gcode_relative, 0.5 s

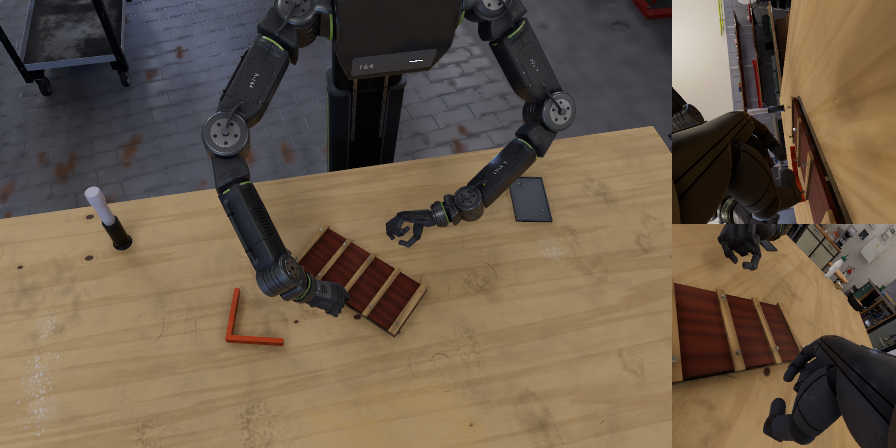R 562 -227 78, 0 0 -100, 12 99 0, 12, tips 14 22 90, 14 56 92, 5 36 62, -8 34 55, -18 33 50. L 418 -37 56, 53 -63 -58, 65 73 -20, 4, tips 14 -27 90, 15 -52 92, 6 -37 62, -8 -34 55, -18 -33 50. Base. Camera 1075 -312 1200, -54 10 -84, 18 98 1

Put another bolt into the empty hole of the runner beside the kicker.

T2 G91 G1 X-13.0 Y52.3 Z1.5 A1.5 B11.1 C17.4 S4.0
